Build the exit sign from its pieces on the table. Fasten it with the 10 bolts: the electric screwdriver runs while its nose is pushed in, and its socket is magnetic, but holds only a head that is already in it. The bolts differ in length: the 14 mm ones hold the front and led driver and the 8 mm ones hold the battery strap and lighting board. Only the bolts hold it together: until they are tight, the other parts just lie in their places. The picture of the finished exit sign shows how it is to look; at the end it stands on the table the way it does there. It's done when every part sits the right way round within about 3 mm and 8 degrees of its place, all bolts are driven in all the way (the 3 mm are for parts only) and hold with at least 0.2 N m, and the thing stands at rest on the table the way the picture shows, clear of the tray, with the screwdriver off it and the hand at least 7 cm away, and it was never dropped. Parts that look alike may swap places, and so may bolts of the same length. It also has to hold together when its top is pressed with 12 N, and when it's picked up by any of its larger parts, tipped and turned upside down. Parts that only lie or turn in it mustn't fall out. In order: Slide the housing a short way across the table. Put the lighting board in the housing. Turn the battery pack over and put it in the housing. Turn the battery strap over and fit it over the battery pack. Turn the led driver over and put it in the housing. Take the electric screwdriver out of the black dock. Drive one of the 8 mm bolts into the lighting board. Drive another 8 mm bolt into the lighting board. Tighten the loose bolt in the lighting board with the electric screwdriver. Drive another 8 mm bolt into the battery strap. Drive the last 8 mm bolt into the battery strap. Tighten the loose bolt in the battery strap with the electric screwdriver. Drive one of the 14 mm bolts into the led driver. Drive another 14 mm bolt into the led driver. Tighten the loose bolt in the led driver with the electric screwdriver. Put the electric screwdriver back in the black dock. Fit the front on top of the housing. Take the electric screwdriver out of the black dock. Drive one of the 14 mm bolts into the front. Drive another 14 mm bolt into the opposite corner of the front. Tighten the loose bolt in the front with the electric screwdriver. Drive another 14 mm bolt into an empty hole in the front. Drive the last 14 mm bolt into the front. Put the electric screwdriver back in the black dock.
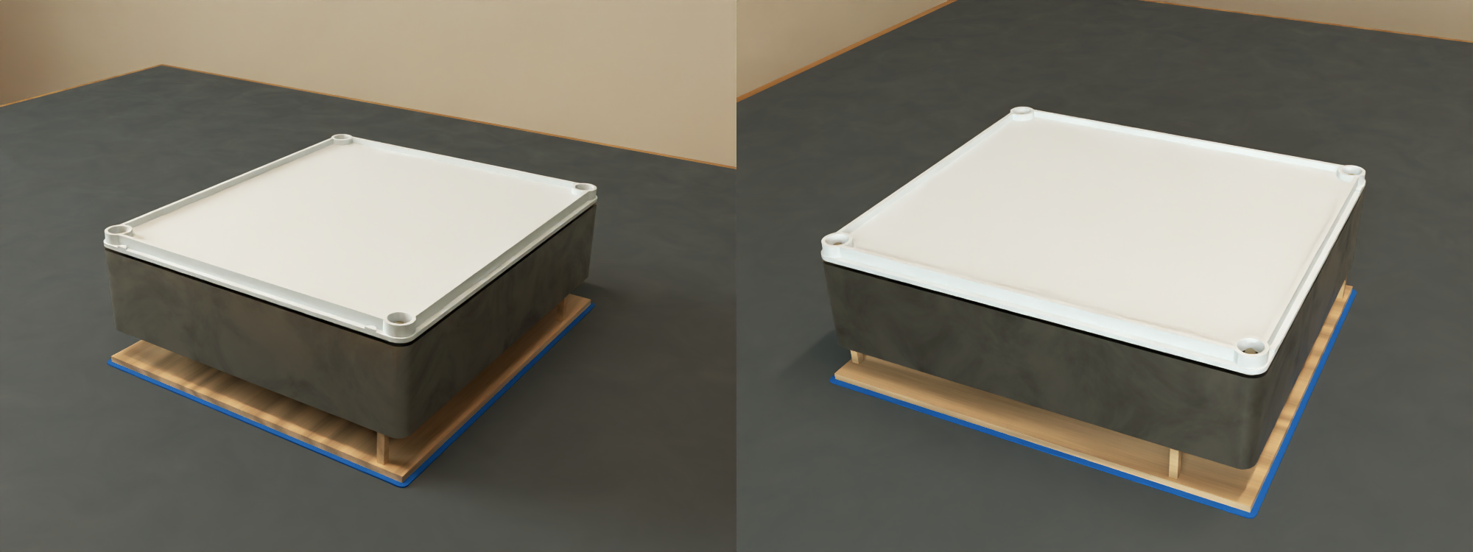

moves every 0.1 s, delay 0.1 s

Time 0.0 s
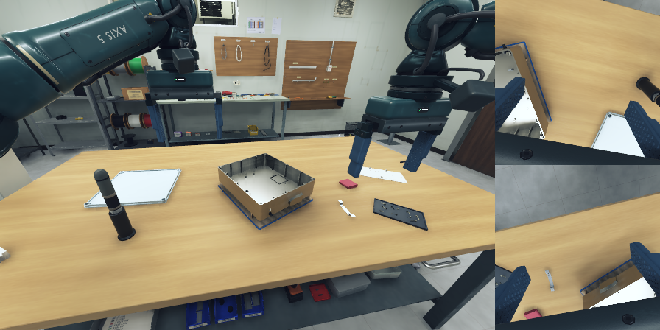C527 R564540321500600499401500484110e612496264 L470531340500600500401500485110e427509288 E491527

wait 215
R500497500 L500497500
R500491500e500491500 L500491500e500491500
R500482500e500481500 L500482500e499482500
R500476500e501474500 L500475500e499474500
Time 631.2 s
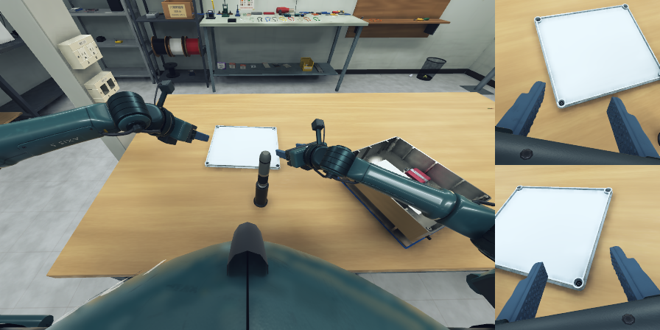C548 R535604362467554578592501539070e613574274 L461588360534570563586504450069e383544281 E500548

L487536509509497493500
L489530508507498494500
L492521507505499496500
L494515505504499497504
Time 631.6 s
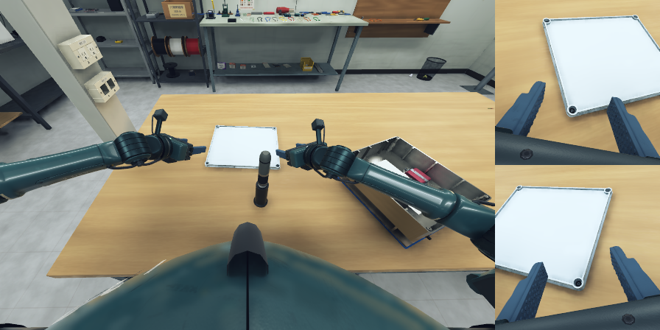C548 R535604362467554578592500539070e613574274 L455602363538558572588501453069e380554275 E500548

L498506504
L500503501501500499497
L500500500500500500500
hold
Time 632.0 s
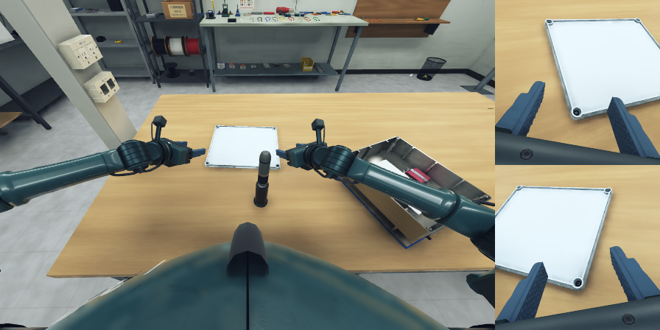C548 R535604362467554578592500539070e613574274 L455605364539555574588500453070e380557273 E500548

hold
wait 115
R500503500 L500504500
R500511500e500510501 L500511500
R500520500e500520501 L500520500
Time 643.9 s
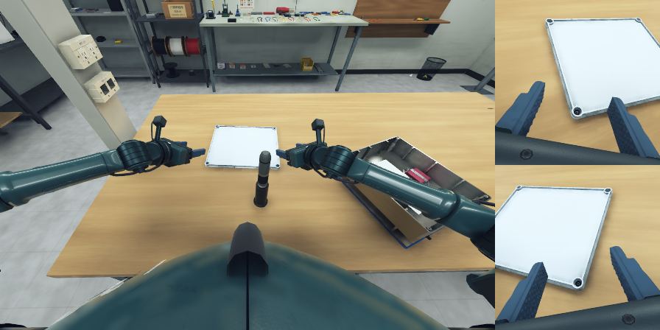C548 R536605362467554578592500539070e613574274 L454605364538556574589500454070e380557273 E500548

R500526500e501527501 L500526501e499524502
R500527500e501529501 L500527501e499526501
R500527500e501529501 L500526500e499527501
R500523500e501525502 L500523499e499524501
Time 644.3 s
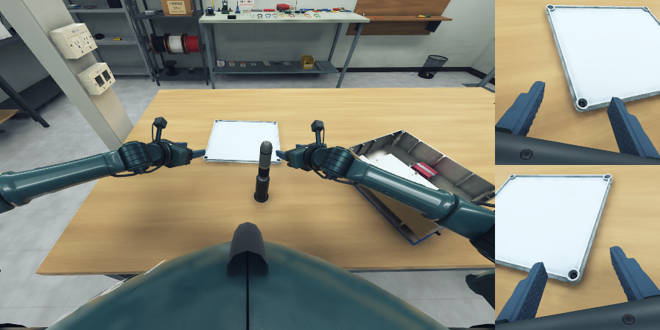C548 R536606362467554578592500539070e612575274 L454606364538556574589500454070e380558273 E500548

R500516500e502518502 L500516500
hold
hold
hold
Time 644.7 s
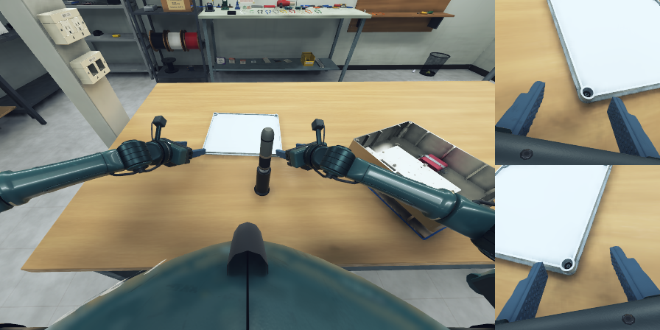C548 R535604362467554578592500539070e613574274 L454604364539556574589500454070e380557273 E500548

hold
hold
hold
hold
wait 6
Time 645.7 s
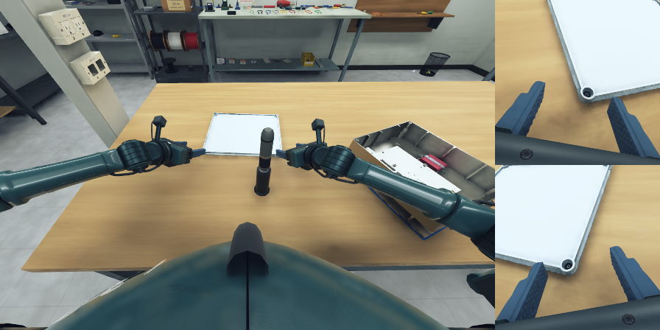C548 R536604362467554578592500539070e613574274 L454605364538556574589500454070e380557273 E500548

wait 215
R500497500 L500497500
R500494501 L500494501
R499488507498502500500 L501489505499499500500
R498485514496504500493 L502485510498497500495
R497481524495507501500 L504482516497495500500
